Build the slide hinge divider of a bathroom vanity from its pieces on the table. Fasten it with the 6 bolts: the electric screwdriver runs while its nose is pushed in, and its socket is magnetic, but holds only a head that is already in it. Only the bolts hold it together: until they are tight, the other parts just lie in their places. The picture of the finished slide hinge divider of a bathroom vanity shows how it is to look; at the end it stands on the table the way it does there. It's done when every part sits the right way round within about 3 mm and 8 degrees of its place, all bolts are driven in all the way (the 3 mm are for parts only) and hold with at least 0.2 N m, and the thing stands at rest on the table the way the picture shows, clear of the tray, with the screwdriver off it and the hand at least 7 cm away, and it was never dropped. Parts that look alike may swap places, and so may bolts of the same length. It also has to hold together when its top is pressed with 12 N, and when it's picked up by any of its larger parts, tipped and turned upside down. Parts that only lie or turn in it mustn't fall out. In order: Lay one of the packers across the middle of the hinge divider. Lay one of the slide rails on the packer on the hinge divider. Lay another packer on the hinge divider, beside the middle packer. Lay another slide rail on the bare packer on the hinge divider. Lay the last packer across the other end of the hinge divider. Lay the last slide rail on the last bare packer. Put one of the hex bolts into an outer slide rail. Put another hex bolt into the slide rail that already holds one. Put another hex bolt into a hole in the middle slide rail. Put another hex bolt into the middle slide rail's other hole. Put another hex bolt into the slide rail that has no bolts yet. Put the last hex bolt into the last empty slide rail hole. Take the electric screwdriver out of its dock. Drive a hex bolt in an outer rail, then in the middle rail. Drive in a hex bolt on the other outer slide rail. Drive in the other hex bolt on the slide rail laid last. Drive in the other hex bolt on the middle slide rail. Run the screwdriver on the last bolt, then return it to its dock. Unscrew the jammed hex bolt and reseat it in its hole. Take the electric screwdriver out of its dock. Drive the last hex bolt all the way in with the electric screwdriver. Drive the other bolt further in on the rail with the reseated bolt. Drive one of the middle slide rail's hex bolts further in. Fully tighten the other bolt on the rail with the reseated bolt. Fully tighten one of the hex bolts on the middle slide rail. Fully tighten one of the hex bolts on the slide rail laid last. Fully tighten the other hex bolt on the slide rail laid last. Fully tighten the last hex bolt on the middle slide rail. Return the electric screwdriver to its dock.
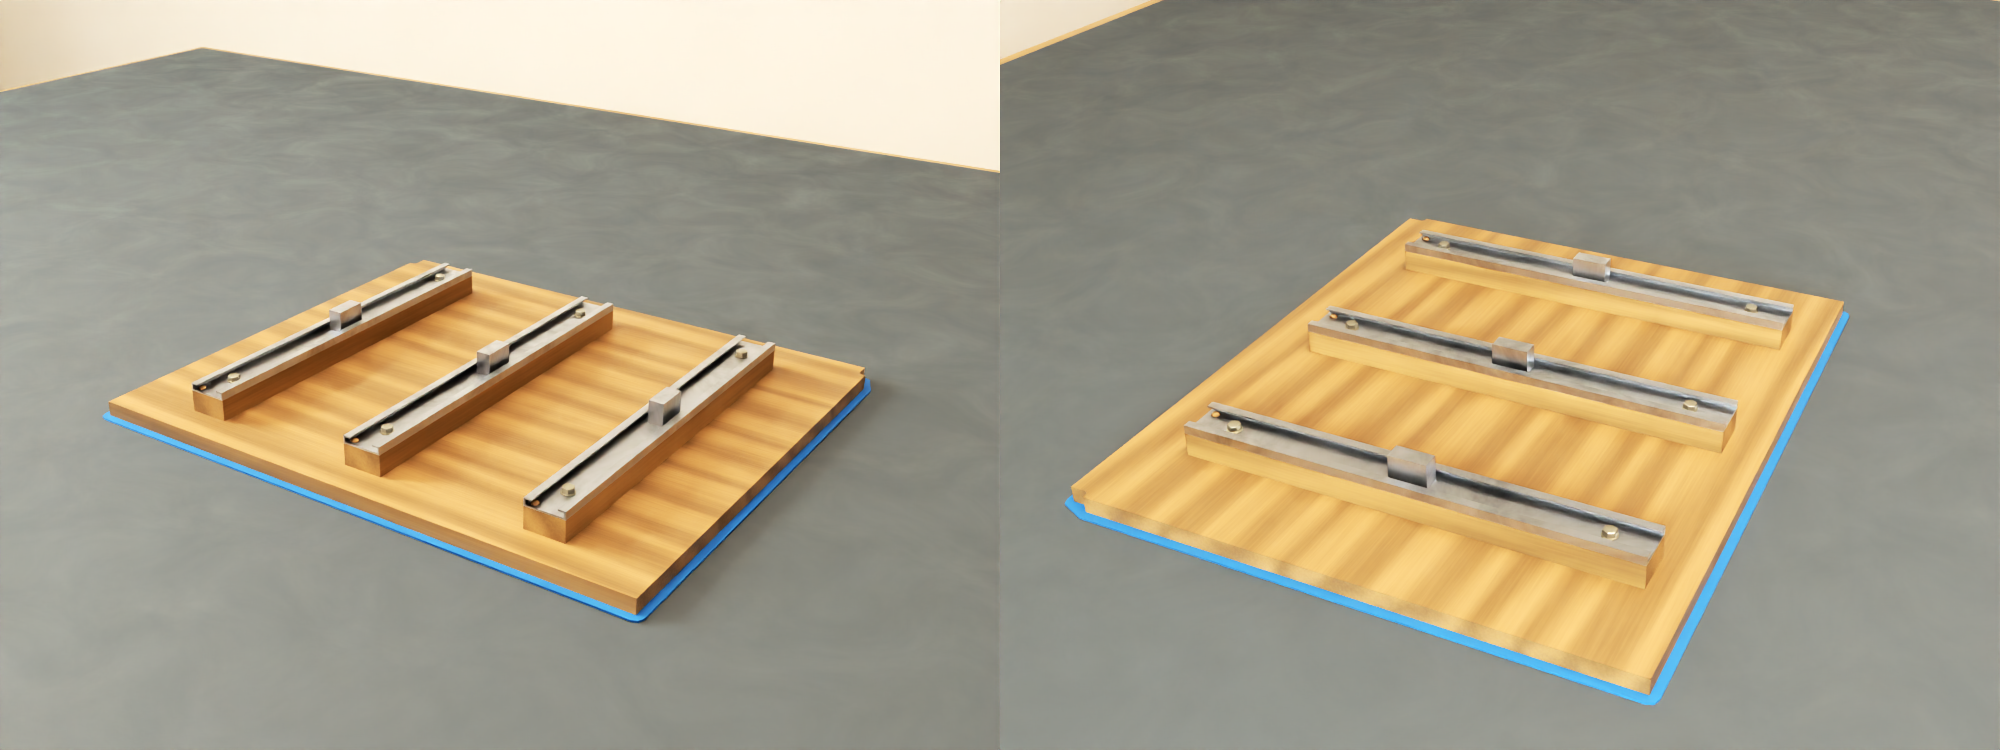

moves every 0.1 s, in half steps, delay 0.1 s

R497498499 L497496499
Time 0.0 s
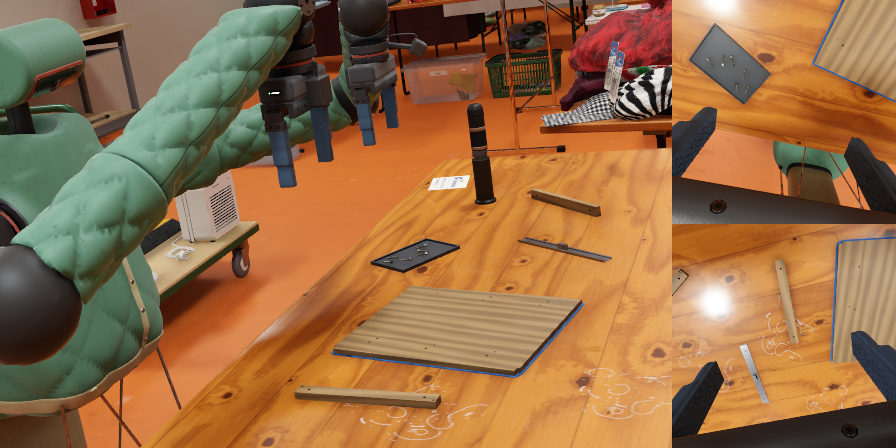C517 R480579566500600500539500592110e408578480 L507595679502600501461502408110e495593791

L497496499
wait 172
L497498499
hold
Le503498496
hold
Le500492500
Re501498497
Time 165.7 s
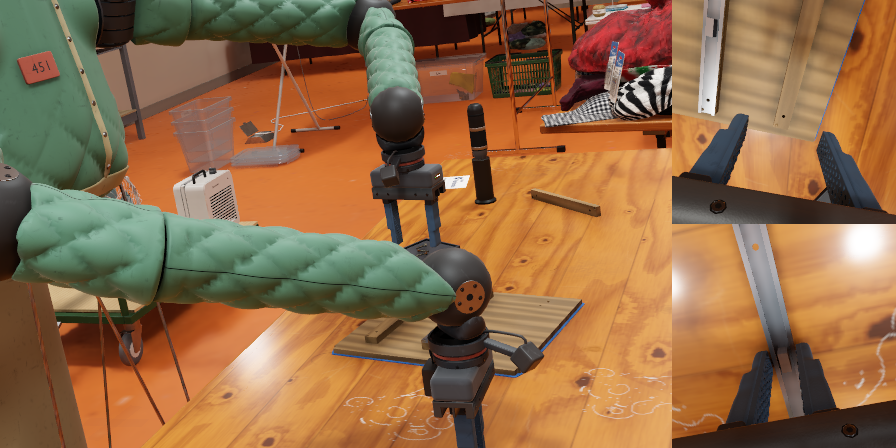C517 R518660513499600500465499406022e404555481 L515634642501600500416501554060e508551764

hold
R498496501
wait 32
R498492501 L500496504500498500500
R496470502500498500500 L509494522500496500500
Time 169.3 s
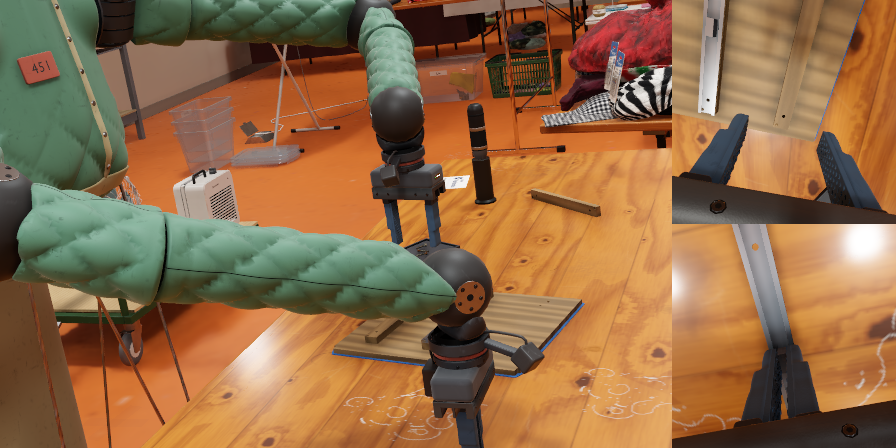C517 R518660513499600500465499406007e404555481 L515634642501600500416501554060e508551764

R496444502500496500500 L523492545500492500500
R496418506500488500500e505466493 L537492569500484500500
R497406520500480500500 L547492584499480498500
R493420548500476500500 L553494590499478498500
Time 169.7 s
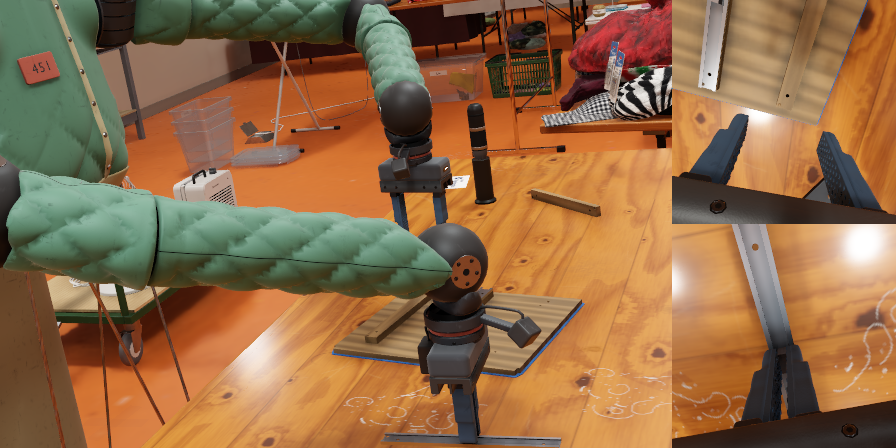C517 R518650514499600500469499405007e403550478 L519633651501600500412501548060e504549772

R491442579500472500500 L553494594500478500500e468480557
R491472597501470502500 L551496591500478500500
R493490605501470502500 L553492592500478500500
R492500607500470500500e549508531 L553492594500478500500
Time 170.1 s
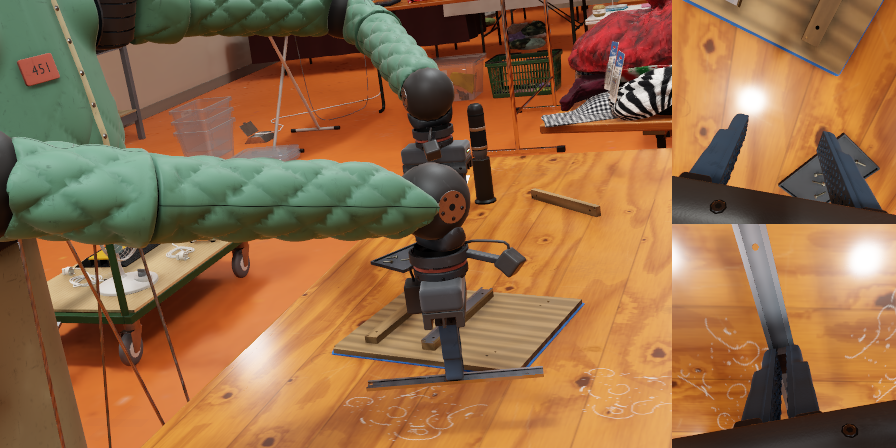C517 R516638528499600499488499401007e405545478 L531632670501600499406501534060e496545786

R489500607500470500500 L554492596500478500500
R488498605502470499500 L552492593500478500500
R489498607502470499500 L553492590502478499500e475486531
R491498601500472500500 L551494586501478497500
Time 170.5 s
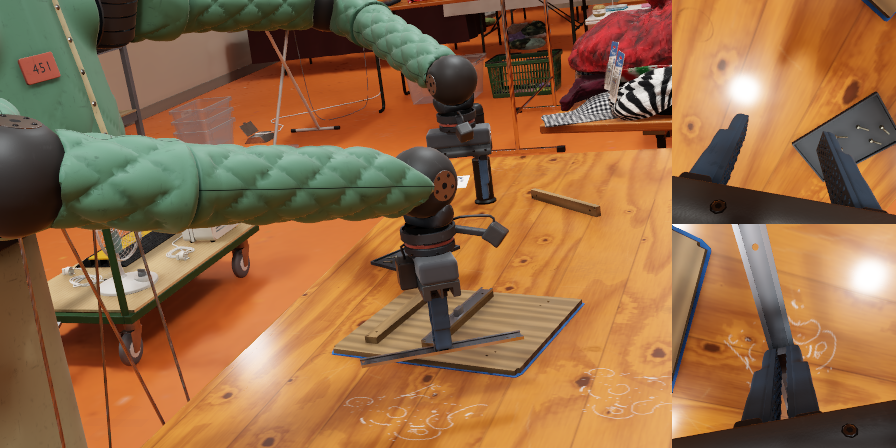C517 R515638552500600499511499401007e413546483 L543632690501600499402501518060e487541798

R491498606501470502500 L553494590499478498500
R490498608503470501500 L553494594500478500500
R489494607502470499500e559508549 L552490593500478500500
R490494604500470500500 L550490589500478500500e490490512
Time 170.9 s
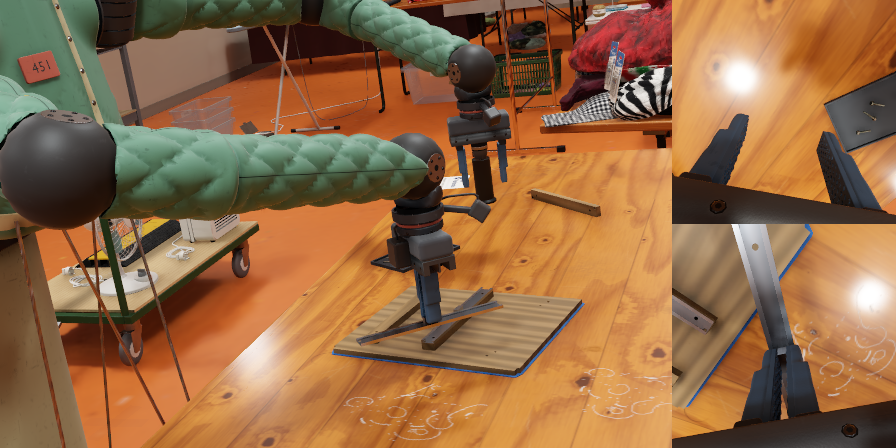C517 R513638574499600500533500405007e423548491 L554631710501600499400501501060e480538805

R489494607500470500500 L552490588502476499500
R490496604502472499500 L550490585501478497500
R490498604502470499500 L548490585499478498500
R489498607502470499500 L551488591500478500500
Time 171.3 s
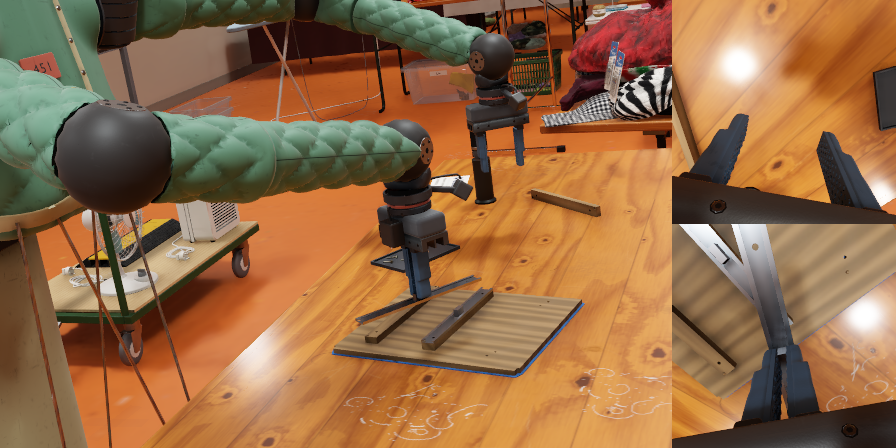C517 R512638600500600500555500416007e437550504 L567630731501600499402501483060e475535811

R489496607500470500500 L551490591500478500500
R490496604500470500500e559504576 L549490587502478499500e510498493
R489494607500470500500 L548490585502478499500
R491496601501472497500 L539490572499482498500
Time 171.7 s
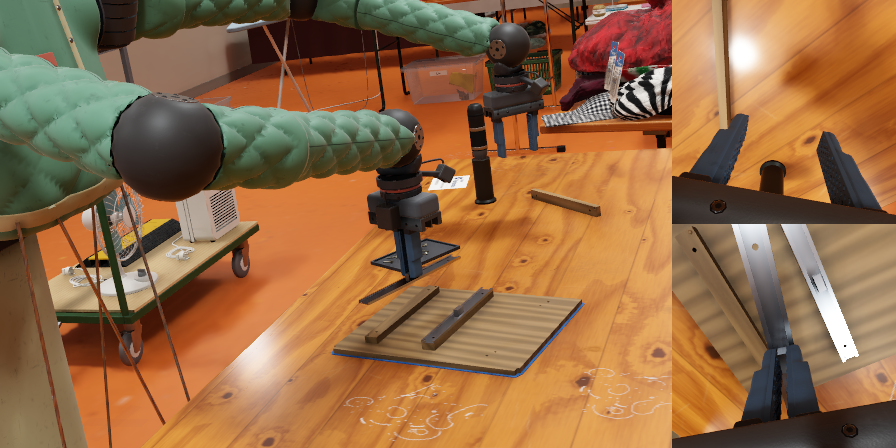C517 R510638623500600499573500431007e449550519 L578629751501600500406501466060e474534812

R490504590501474497500 L527492558500486500500
R490516573502480499500 L520490539502492499500
R492528551500486500500 L514490524502494499500
R495530525500492500500 L508492516
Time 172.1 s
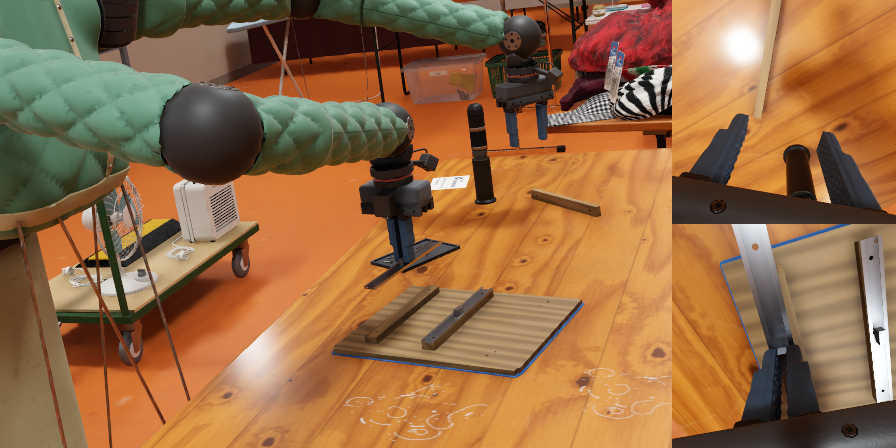C517 R509640640500600500582500443007e455552528 L584628761501600499409501459060e474534812

R497524508 L506494512
R497516499 L503496510
R497512499 L501496506499498498500
R497508499 L500496504
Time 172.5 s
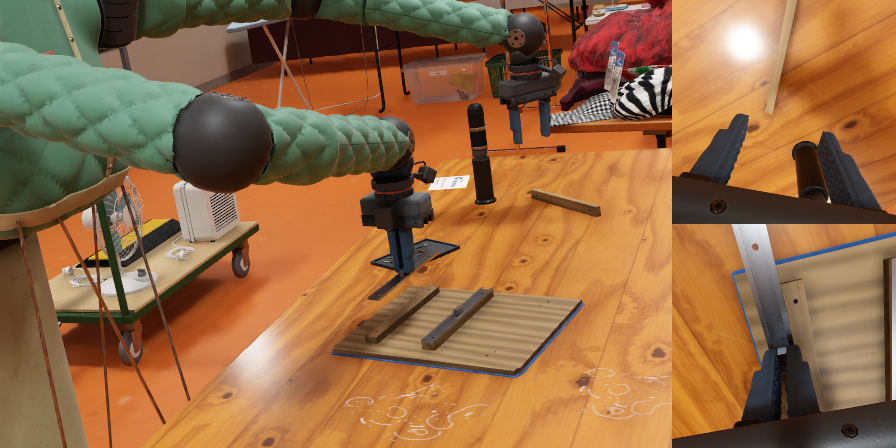C517 R508646643500600500584500446007e456556532 L586627765501600500410501457060e474534812

R497506499
R497502499
hold
hold
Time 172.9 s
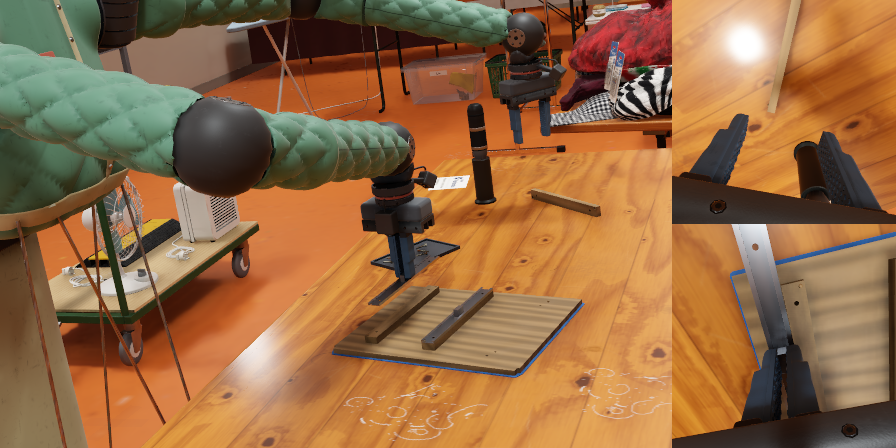C517 R508648643500600500584500446007e456557532 L586628765502600499410501456060e474534812

hold
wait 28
R495502487
R491506469
R487510457
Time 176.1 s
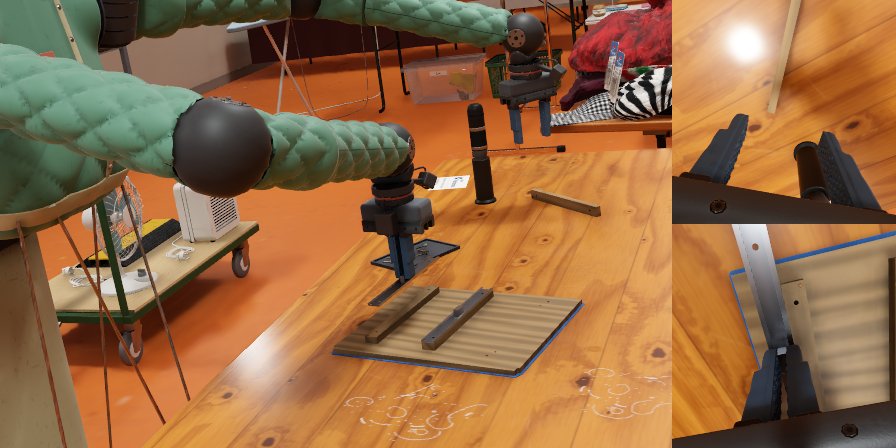C517 R508649641500600500584499446007e454557530 L586628765502600499410501456060e474534812

R487512453
R488514454
R491516464
R494514479
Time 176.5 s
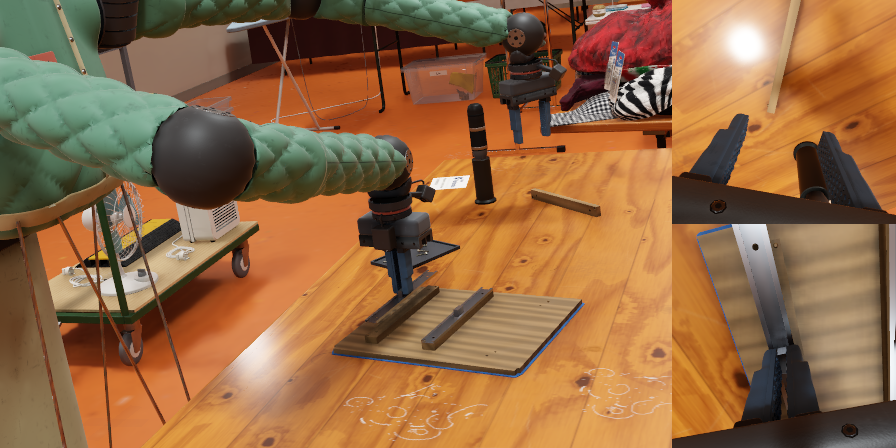C517 R506651633500600500584500446007e451558524 L586627765502600499410501456060e474534812

R496510488
R498506496
R497506499
R497504499
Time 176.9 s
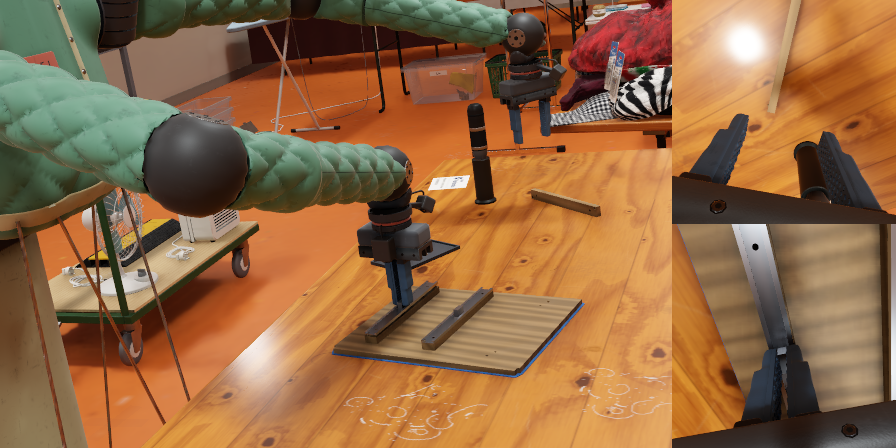C517 R505654630500600500584500446007e449559523 L586628765502600499410501456060e474534812

R499500498
hold
R499498503
R497498504500500500500
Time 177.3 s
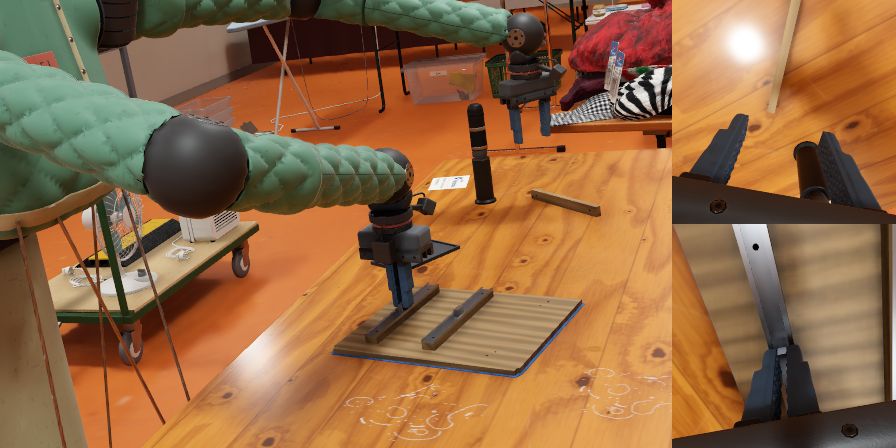C517 R506655630500600499584500446007e449560523 L586628765502600499410501456060e474534812

R495498503
hold
R494500501500500500500
R493498499
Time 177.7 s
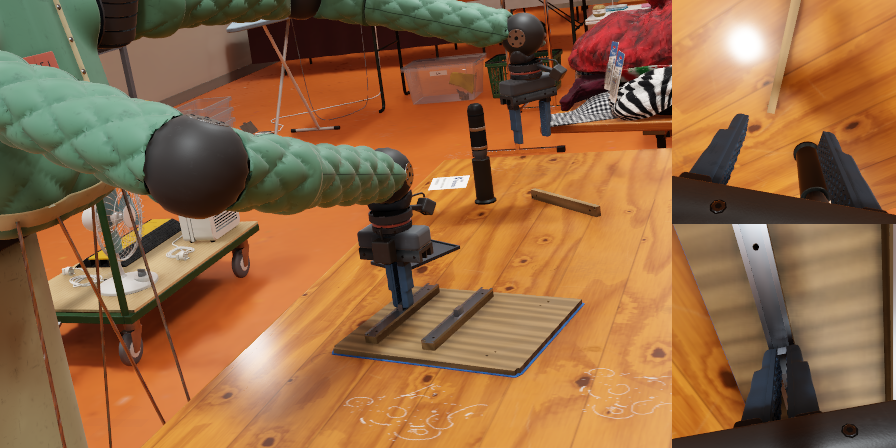C517 R505655630500600499584499446007e449560523 L586628765502600499410501456060e474534812

R494498496
R495498496
hold
R497498499
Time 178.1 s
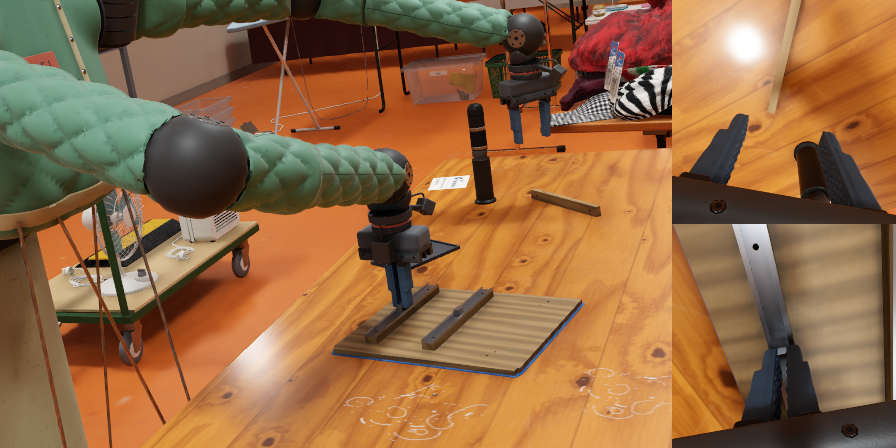C517 R505655630500600499584499446007e449559523 L586628765502600499410501456060e474534812

R498498501500500500517
hold
R498498501
hold
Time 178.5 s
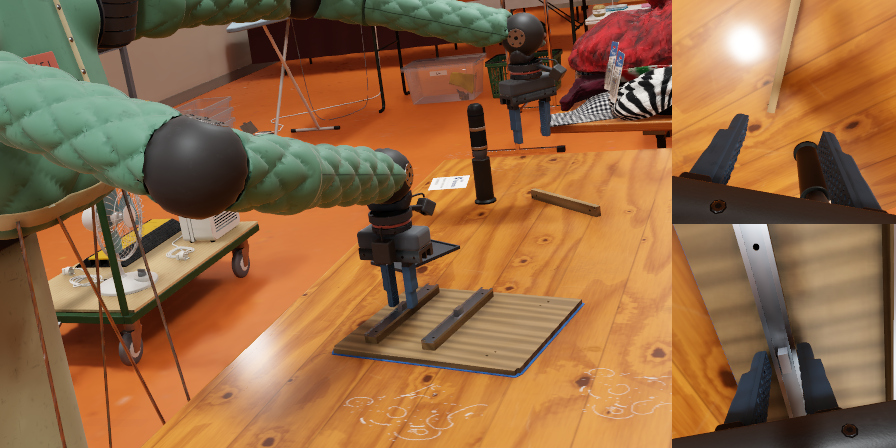C517 R505655630500600499584500446024e449560523 L586628765502600499410501456060e474534812

R498496501500500500536
R498480501
R499460503
R506436517e519470515
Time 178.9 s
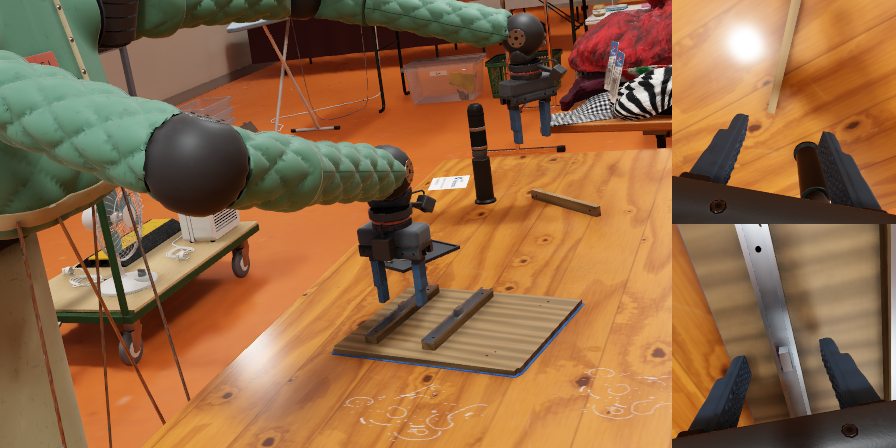C517 R506652630500600499584500446060e449558523 L586628765502600499410501456060e474534812

R515420535
R520420544
R523426545
R519442537
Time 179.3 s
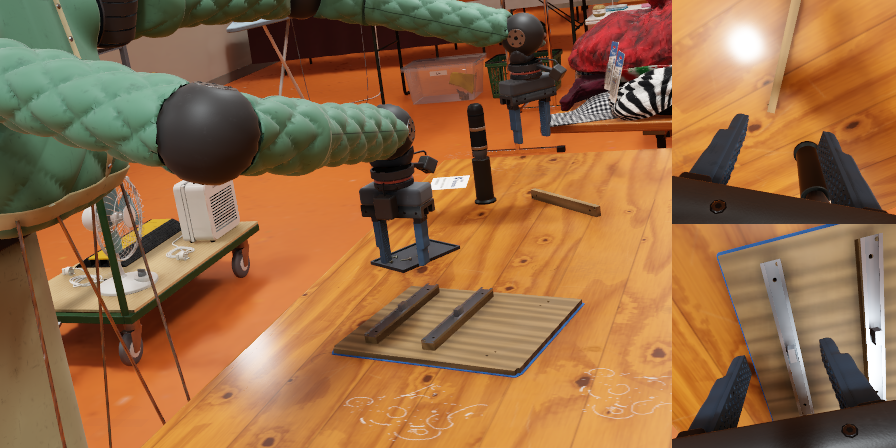C517 R510636639500600499584500446060e455550528 L586628765502600499410501456060e474534812

R512456528
R505474515
hold
hold
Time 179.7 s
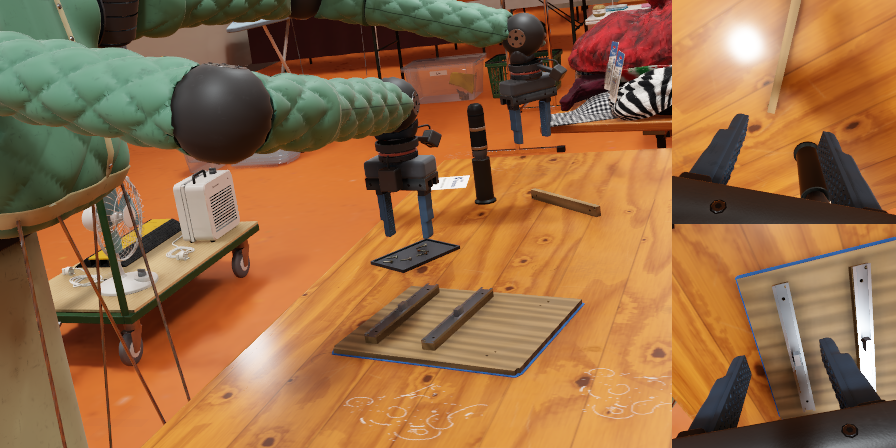C517 R512630643500600499584500446060e458547531 L586628765502600499410501456060e474534812

hold
hold
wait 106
L497500499
L500516496
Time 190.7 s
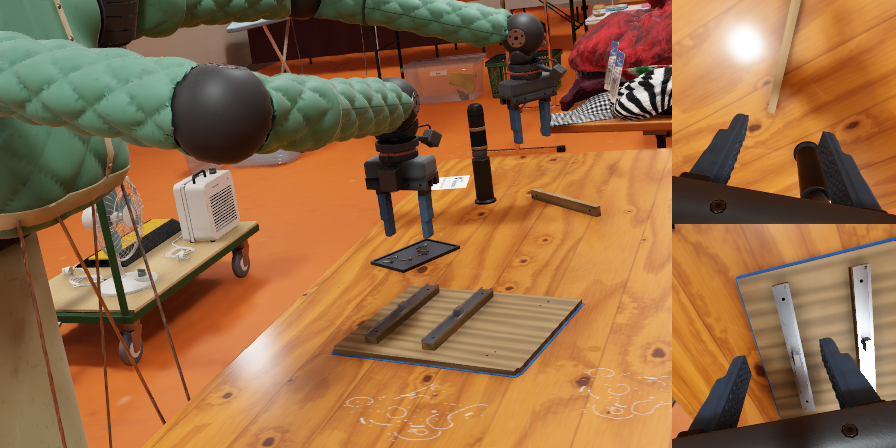C517 R512630643500600499584500446060e458547531 L586628765502600499410501456060e474534812

L504538494502500499477
L511562490
L514578488500500500500
L517588489e547544447
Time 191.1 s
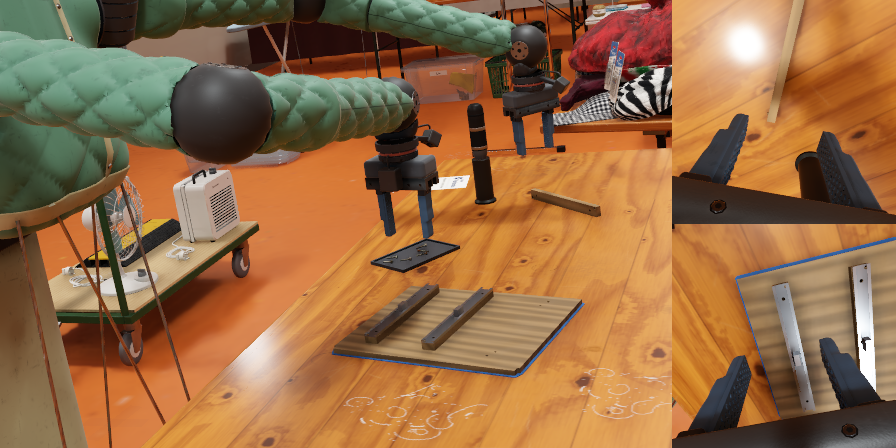C517 R512630643500600499584500446060e457547531 L588638764502600500410501456047e478539807

L515584490
L509572491
L502558495
L499540498
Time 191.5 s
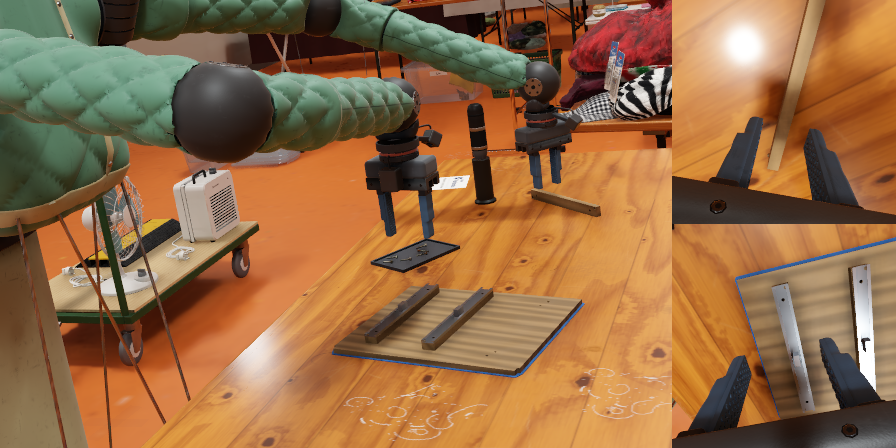C517 R512630643500600499584500446060e458547531 L591656762501600499410501456037e483546800

L496524500
L497510499
L497500499
hold
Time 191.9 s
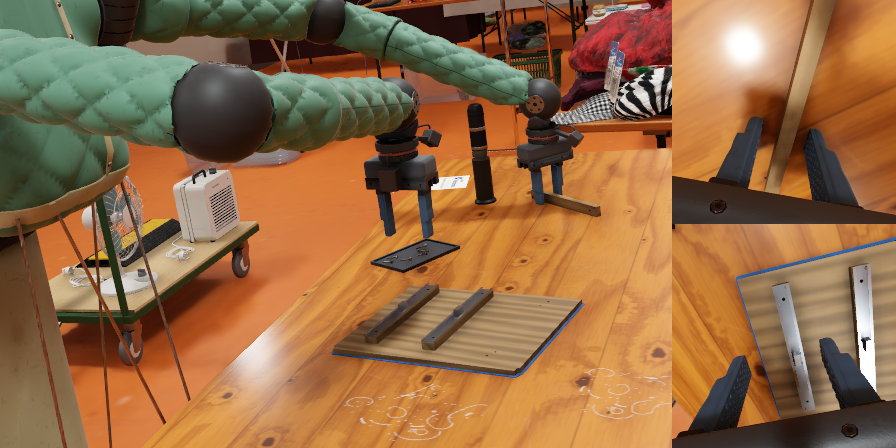C517 R512630643500600499584500446060e457547531 L591662762502600499410501456037e484548799

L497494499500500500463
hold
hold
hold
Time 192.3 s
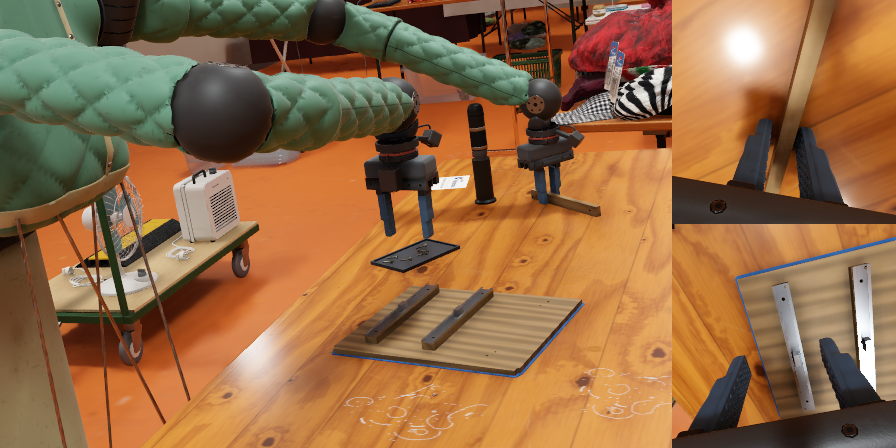C517 R512630643500600499584500446060e457547531 L591662762501600499410501456012e484548799

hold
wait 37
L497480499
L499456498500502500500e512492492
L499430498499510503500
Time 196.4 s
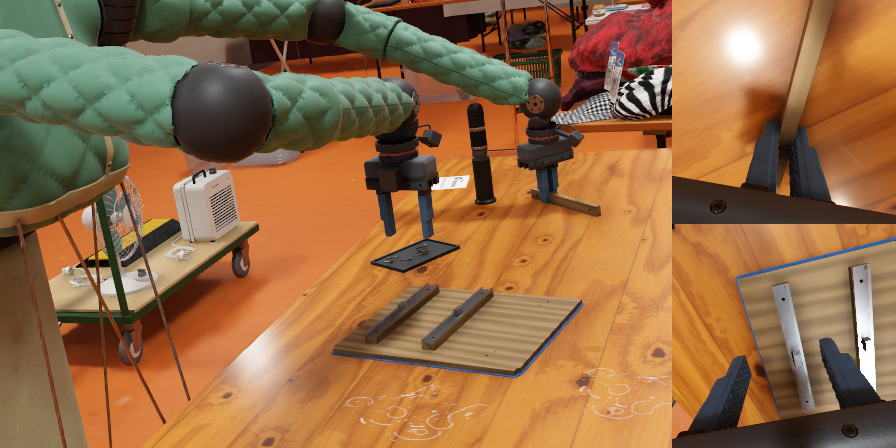C517 R512630643500600499584500446060e457547531 L591661762501600499410501456010e484547800

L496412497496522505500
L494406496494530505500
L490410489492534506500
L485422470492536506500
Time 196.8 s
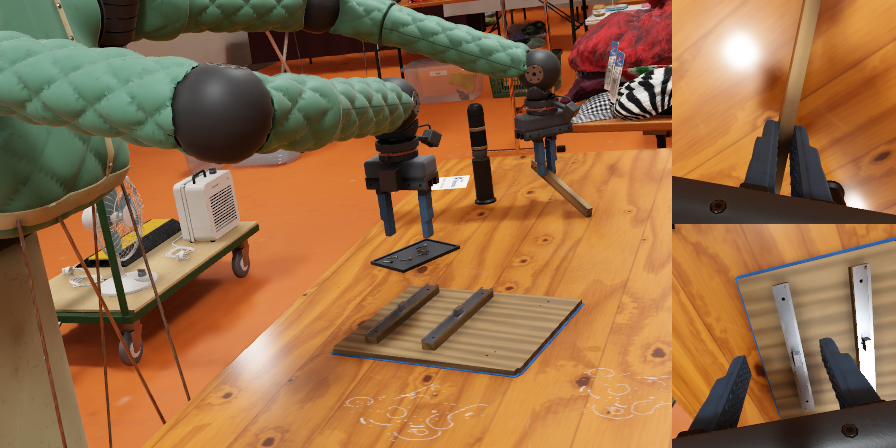C517 R512630643500600499584500446060e457547531 L591644762499600497405498470012e481541804

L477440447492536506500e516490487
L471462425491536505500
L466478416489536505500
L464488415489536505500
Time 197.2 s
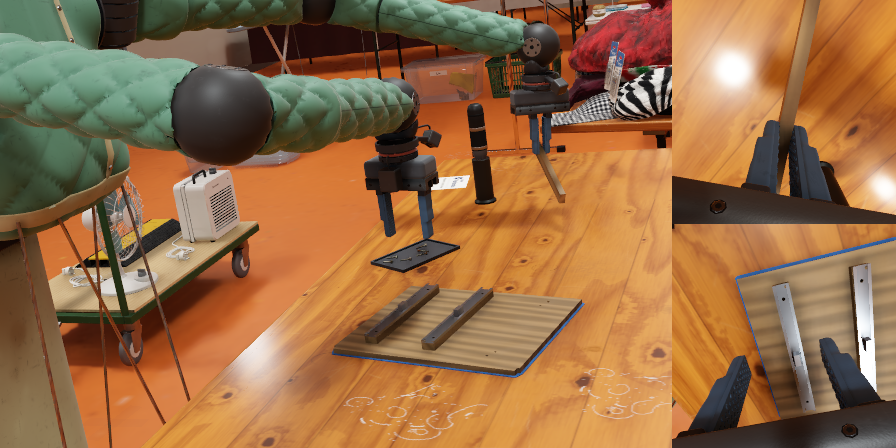C517 R512630643500600499584500446060e458548531 L586632749493599491400492500010e481538805

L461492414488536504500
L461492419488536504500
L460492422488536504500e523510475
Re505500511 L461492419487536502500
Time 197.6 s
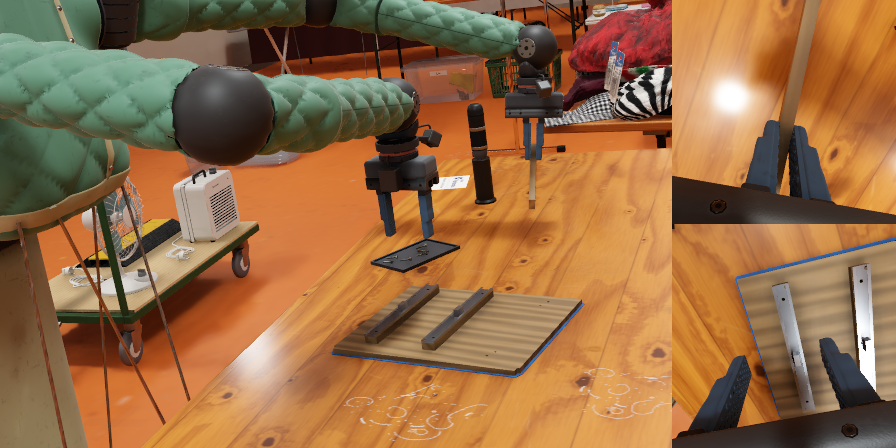C517 R512630643500600499584500446060e458548531 L579631732486598486404490527010e483539802

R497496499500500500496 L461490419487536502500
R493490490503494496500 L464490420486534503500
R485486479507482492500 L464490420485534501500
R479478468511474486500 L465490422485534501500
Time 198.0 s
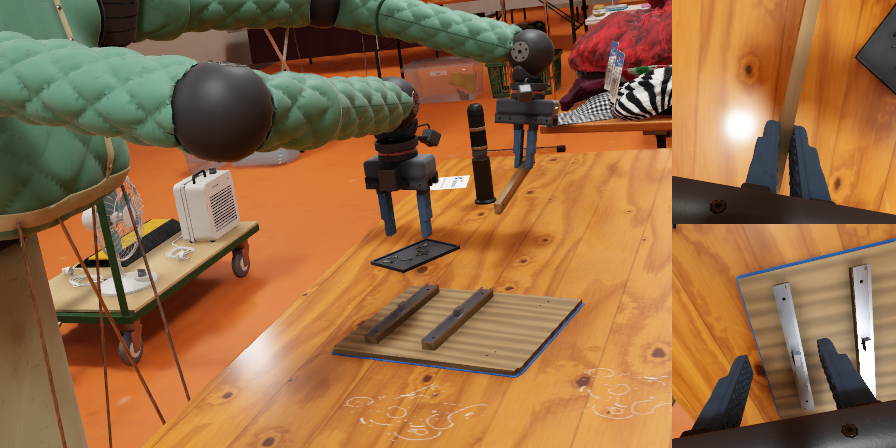C517 R512630642501600500585499447056e457546530 L572630717481596482414492550010e486540800

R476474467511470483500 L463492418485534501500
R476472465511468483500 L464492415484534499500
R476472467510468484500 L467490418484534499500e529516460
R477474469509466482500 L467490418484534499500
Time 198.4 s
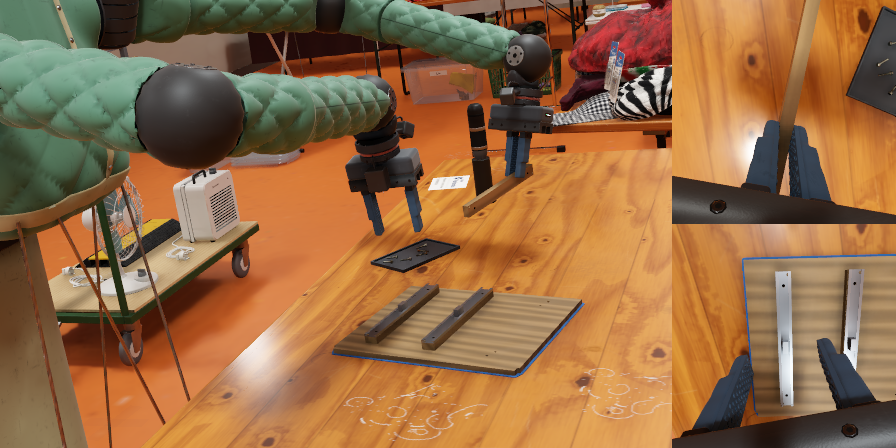C517 R507624635512599510595491469056e447543514 L564629697475594476431500572010e490543794

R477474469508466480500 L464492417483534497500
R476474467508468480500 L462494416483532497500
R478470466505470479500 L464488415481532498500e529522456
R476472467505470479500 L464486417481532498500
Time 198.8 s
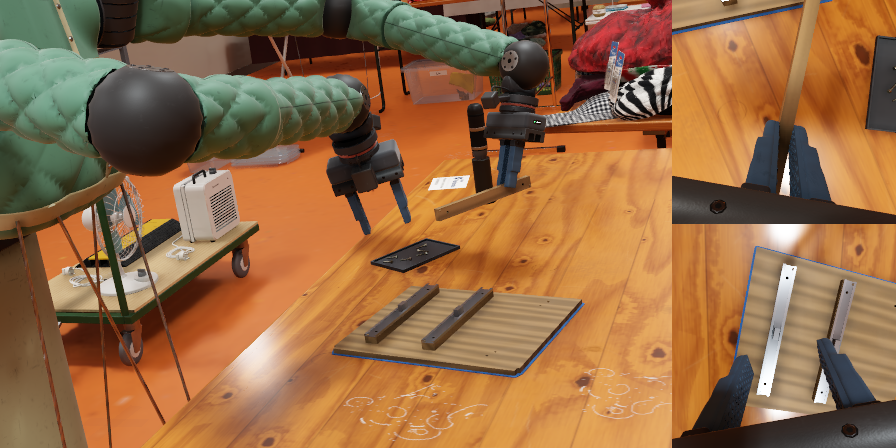C517 R503620629522596519597480490056e440541505 L558628681470591472449509585010e493546789

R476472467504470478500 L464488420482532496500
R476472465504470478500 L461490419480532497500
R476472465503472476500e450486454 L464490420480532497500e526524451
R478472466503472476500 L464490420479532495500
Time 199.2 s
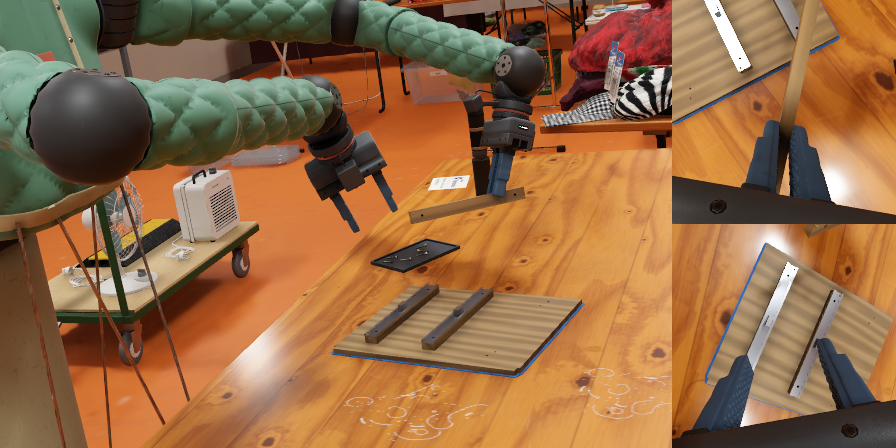C517 R498613621533590529592462513056e426538491 L550626661463587467474524593010e499551780

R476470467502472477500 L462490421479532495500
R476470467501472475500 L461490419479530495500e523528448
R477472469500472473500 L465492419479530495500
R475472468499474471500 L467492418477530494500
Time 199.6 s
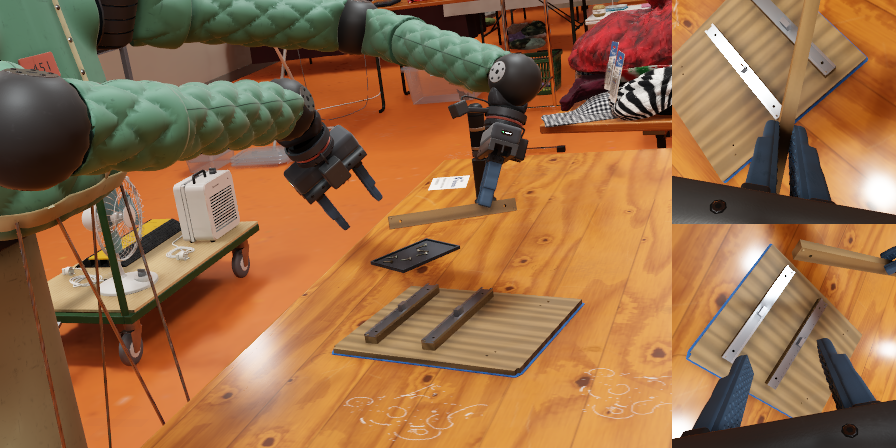C517 R495608615541584536581448528056e416536484 L543625646459584464494537593010e502554774

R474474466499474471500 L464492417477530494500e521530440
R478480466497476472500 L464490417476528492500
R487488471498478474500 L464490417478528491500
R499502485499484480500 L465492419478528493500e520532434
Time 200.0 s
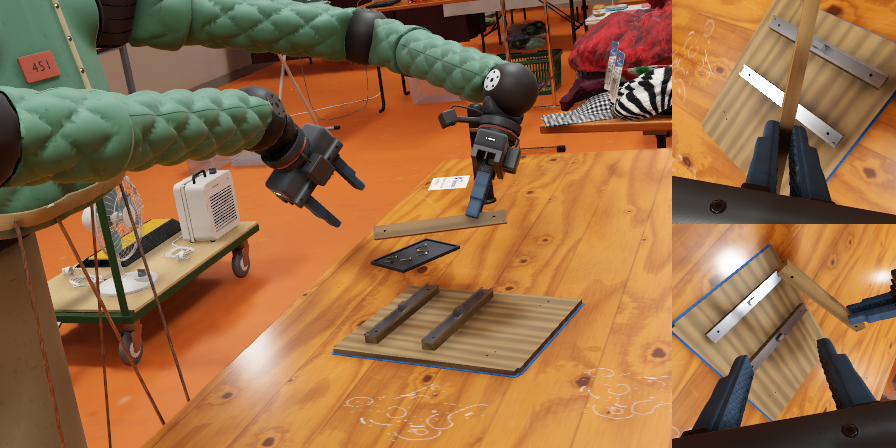C517 R490603608550575544561434543056e402534475 L537623628455580460517552584010e505559764

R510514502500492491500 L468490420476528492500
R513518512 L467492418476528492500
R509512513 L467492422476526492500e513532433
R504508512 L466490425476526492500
